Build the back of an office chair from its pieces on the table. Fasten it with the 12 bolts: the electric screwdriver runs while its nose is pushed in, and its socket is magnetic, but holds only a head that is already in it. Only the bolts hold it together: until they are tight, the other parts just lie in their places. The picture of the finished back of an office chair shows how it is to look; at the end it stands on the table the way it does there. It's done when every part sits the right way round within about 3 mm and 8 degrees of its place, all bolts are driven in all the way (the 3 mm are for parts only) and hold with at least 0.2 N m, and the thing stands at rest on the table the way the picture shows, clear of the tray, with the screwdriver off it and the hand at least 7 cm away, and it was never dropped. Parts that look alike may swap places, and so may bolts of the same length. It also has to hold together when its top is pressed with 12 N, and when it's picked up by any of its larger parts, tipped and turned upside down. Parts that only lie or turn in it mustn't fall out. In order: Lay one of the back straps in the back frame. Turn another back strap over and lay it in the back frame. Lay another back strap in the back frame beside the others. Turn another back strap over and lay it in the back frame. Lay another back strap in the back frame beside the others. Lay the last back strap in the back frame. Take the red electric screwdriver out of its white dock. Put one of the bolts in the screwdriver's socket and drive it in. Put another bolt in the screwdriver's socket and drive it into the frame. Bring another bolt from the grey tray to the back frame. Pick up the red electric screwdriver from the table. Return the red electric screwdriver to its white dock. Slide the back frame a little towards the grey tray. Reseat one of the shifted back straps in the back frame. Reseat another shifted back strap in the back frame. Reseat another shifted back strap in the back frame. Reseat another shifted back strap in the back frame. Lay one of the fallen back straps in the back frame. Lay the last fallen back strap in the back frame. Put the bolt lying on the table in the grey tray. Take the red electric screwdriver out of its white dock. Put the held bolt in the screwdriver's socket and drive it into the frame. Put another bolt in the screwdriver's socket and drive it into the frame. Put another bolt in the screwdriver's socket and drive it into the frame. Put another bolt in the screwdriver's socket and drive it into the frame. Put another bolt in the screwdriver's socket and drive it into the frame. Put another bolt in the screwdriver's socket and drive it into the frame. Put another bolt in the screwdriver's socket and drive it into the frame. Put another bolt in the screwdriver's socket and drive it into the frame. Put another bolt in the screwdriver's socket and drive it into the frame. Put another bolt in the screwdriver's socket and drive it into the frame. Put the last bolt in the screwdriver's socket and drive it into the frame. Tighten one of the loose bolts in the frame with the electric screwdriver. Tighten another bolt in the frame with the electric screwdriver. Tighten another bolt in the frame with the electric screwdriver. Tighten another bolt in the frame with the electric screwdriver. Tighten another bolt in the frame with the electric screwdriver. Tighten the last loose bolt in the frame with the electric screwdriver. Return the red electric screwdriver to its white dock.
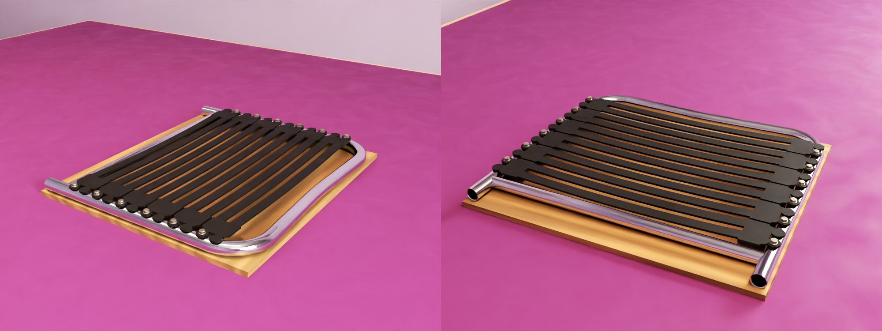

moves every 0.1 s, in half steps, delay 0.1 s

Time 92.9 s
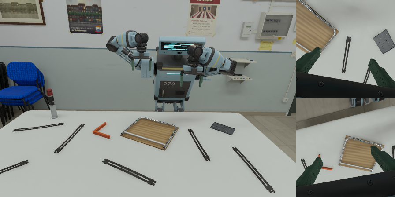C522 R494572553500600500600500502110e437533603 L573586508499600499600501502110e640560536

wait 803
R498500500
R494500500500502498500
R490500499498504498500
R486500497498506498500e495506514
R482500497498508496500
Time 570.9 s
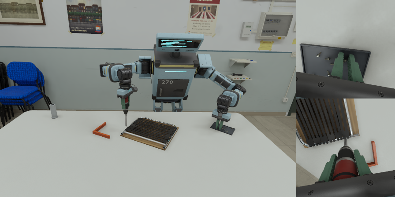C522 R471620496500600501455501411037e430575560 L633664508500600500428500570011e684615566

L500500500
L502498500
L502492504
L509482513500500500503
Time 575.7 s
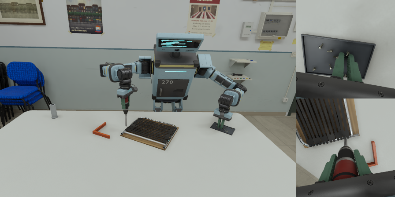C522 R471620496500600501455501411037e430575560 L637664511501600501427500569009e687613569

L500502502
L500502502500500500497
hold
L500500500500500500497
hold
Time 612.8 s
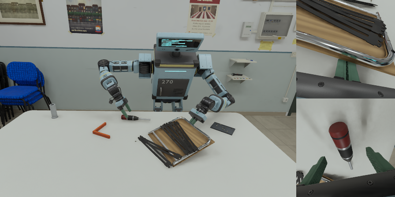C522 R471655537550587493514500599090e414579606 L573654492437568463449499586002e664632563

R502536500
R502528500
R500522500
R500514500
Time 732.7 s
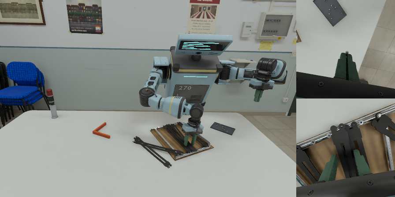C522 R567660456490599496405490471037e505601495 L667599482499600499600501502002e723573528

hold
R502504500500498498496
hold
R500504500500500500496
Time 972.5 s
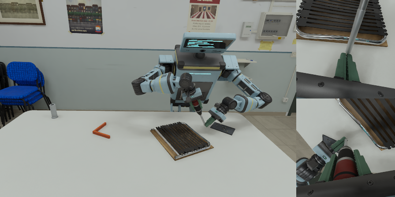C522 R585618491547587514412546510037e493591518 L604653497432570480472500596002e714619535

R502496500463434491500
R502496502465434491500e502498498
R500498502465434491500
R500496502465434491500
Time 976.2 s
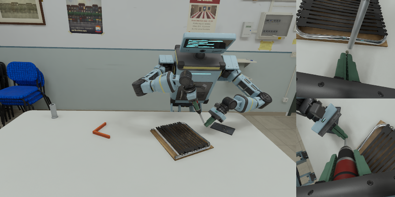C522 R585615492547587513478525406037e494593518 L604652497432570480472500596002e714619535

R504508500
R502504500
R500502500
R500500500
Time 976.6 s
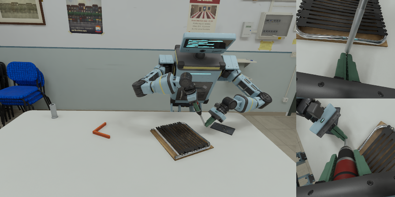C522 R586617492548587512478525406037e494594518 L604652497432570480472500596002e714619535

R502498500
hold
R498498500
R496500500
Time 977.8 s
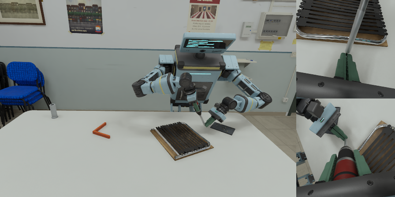C522 R586617492548587512478525406037e494595518 L604653498432570480472500596002e714619535

R502498496529550506500
R500498496535562507500
R498500496535566507500e494488500
R498500498535566509500
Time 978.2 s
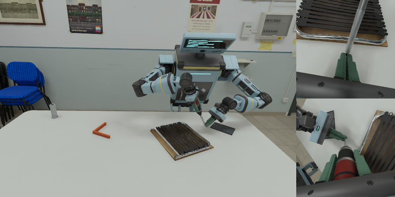C522 R586617491548587513450539423037e494594518 L604653497432570480472500596002e714619535

R498498498535566509500
R498500498537566509500
R498500498537566507500
R498500500535566507500
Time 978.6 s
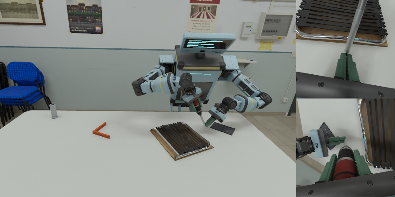C522 R585618491547587512418549470037e493592518 L604653498432570480472500596002e714620535

R498500500535566509500
R498500500537566509500
R498502500535562507500
R498502500520536504500
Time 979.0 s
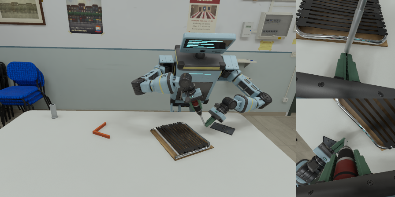C522 R584618491547587512414543526037e493591518 L604653498432570480472500596002e714620535

R500500500502502500500
R502498500496490498500
hold
hold
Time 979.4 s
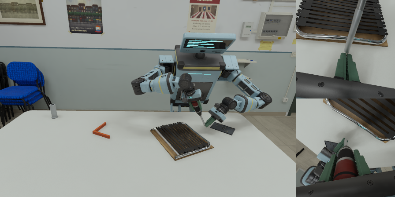C522 R584619491547587513417539540037e492591518 L604653498432570480472500596002e714620535

R500500502
hold
L500498500
R500500500500500500500
R500498500
R496492500
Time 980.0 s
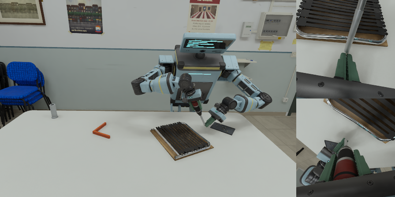C522 R584618491548587512417540539037e492591518 L604653498432570480472500596002e714620535

R494488500
R492484499
R492486499
hold
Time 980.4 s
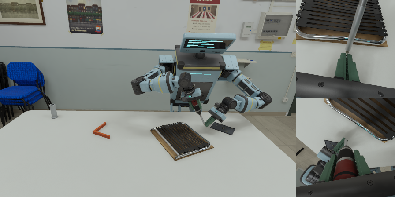C522 R583617491547587513417540539037e492590518 L604652497431570480472500596002e714619535

hold
R500496500 L500502500
hold
hold
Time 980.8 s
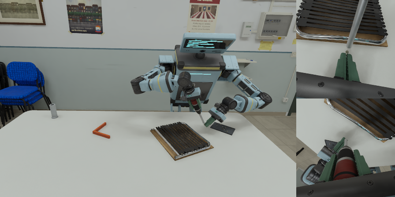C522 R582616491547587512417540539037e491590519 L604653497432570480472500596002e714620535

R500498500
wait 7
R502504502
R504510502500500498500
R504510502
R504506502 L500498502
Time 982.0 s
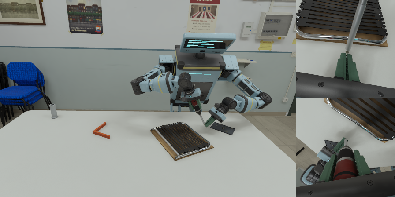C522 R583617491548587512417540539037e492591519 L604653497432570480472500596002e714620535

R504504502
hold
R502498500
R504496502 L500500500
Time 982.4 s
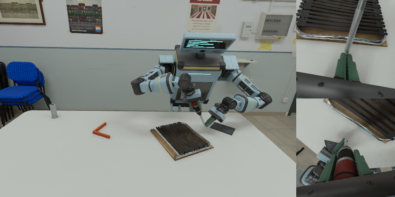C522 R584618491548587512417540539037e492591519 L604652498432570480472500596002e714620535

hold
R498498500
R496500496
hold
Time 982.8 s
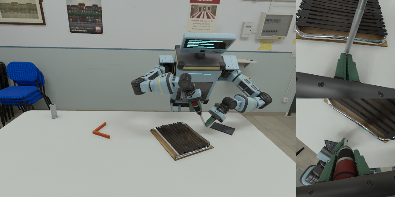C522 R584618491548587512417540539037e492591518 L604652498432570480472500596002e714620535

hold
hold
R500498504
R500498506
R500498502
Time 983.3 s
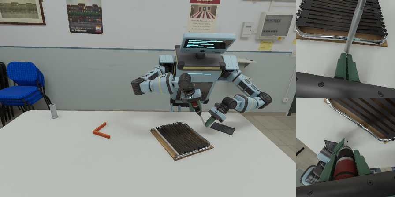C522 R584618491548587512417540539037e492591519 L604652498432570480472500596002e714620535

R502498500500496498500
R502498498488474495500
R502498498471450492500e502498500
R502498500463438491500
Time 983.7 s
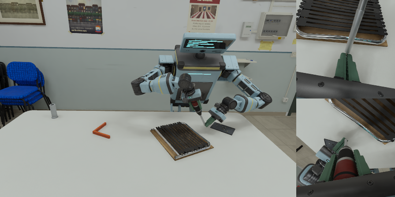C522 R584618491548587513415543530037e492592518 L604653498432570480472500596002e714620535

R502496502463434491500
R502498502463434493500
R502496500463436491500
R502498500465436491500
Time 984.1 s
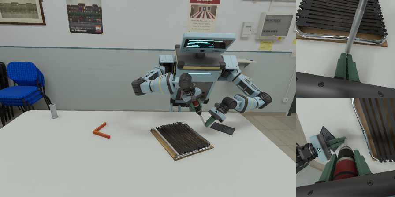C522 R585618491548587513417549474037e493592518 L604653498432570480472500596002e714619535

R502498500463434491500
R502498502463434491500
R502498502463436491500
R502500502463434491500
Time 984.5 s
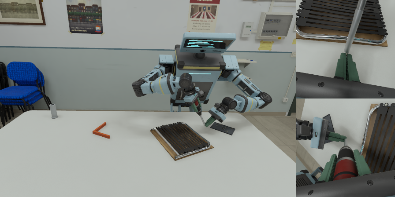C522 R585618491548587513446541426037e494594518 L604653498432570480472500596002e714619535

R502500504465438493500
R500500502482468495500
R500500502500500500500
R500500500506510502500
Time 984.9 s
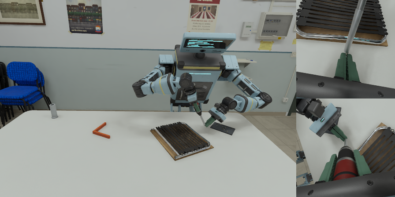C522 R586617492548587512482523404037e494595518 L604653498432570480472500596002e714619535

hold
hold
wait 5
R498496500
R496490500
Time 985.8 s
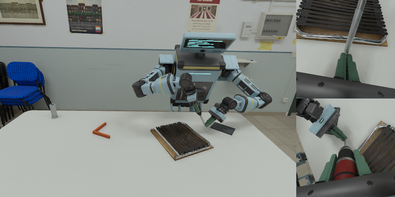C522 R586617491548587512478525406037e494595518 L604653498432570480472500596002e714619535

R494486498
R492486499
R494492498
R498496500
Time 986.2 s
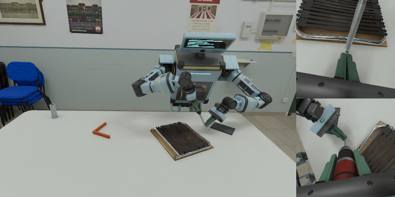C522 R585615491548587512478525406037e494594518 L604652498431570480472500596002e714619535

hold
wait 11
R502500502
R506504504
R506506506
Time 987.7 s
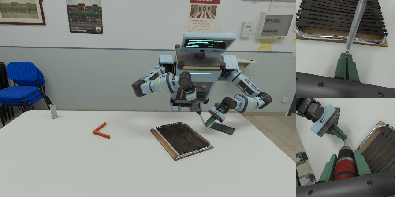C522 R585616491548587512478525406037e494594518 L604652498432570480472500596002e714619535

R504506504e498496500
R502502502
R502498500
R502498500
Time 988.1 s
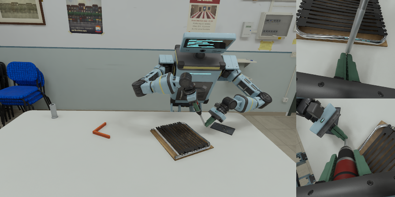C522 R586617492548587512478525406037e494594518 L604652498432570480472500596002e714619535

R504498500
R502498500
R498498500
R496500498 L500500500
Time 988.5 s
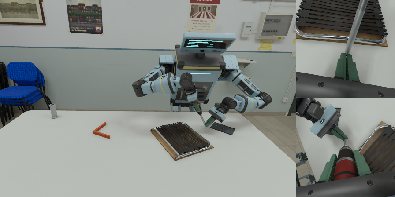C522 R586617492548587512478525406037e494594518 L604652498432570480472500596002e714619535

R496500496 L500500500
hold
R500496502
R500496504
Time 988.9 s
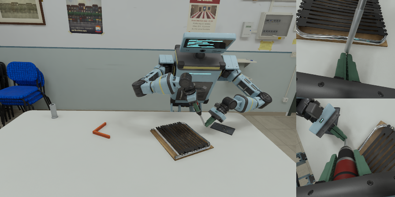C522 R586617492548587512478525406037e494594518 L604652498432570480472500596002e714619535

R498498506
R500500502
R500498498
R500498496512522503500
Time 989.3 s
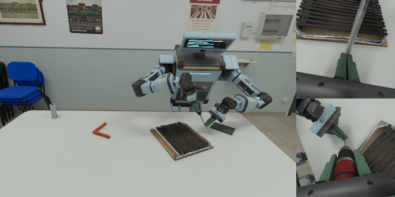C522 R586617492548587512478525406037e494594518 L604653498432570480472500596002e714619535

R500498498527550506500
R500498500535564507500
R500498500537566507500
R500500498537564509500
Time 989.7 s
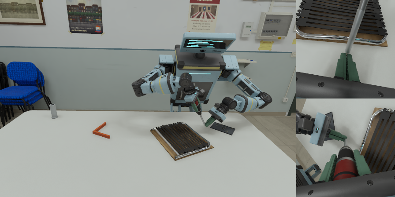C522 R585617492548587512445541427037e493594518 L604653498432570480472500596002e714619535

R498500498537566509500
R498500500535566509500
R498500500535566507500
R498500500537566507500
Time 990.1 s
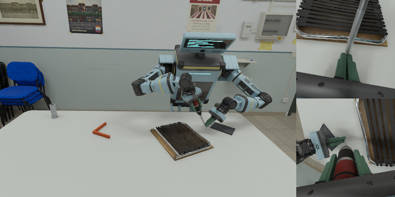C522 R585618492548587512416549476037e493593518 L604653498432570480472500596002e714619535

R498500500537566507500
R498500500537564509500e496488500
R498498500535562507500
R500498500520536504500
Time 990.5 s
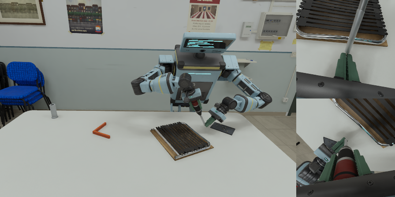C522 R584618492548587512415542533037e492591519 L604653498432570480472500596002e714619535

R500498500502502500500
R500498498496490498500
hold
hold
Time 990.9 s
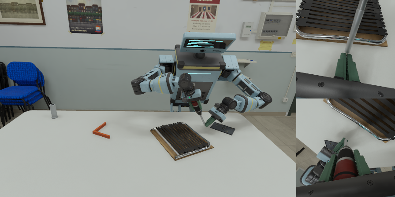C522 R584618492548587512417540539037e492591519 L604652498432570480472500596002e714619535

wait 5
R496492500
R494488500
R494486498
R494488498
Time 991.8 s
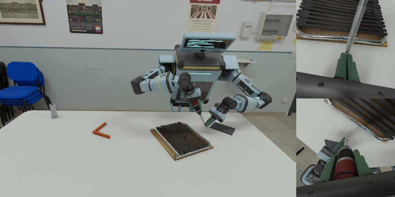C522 R583617492548587512417540539037e492590519 L604652498432570480472500596002e714619535

hold
R498496500 L500502500
hold
hold
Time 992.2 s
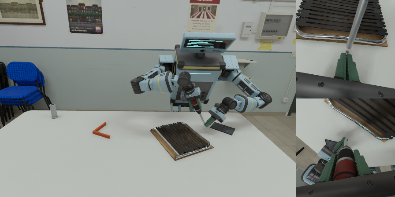C522 R583616491548587512417540539037e491590519 L604653498432570480472500596002e714619535

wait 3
L502500500500500498500
L510504501502500496500
L528506504505500488500
L551506506508498477500
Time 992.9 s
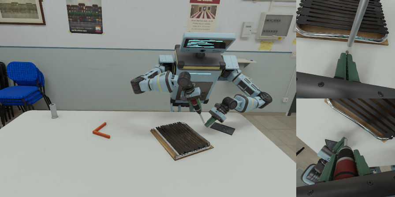C522 R583616491548587512417540539037e491590519 L606653498434572481472500596002e714619535

L575504510511496465500
L595506514514496455500
L608508517518494448500e521450488
L612512519520492444500
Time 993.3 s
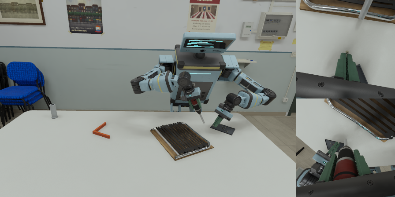C522 R583616491548587512417540539037e491590519 L624655501457589487469499595002e719612535

L608518519518494446500
L596520516514494453500
L573524510511494463500
L549528506508496475500
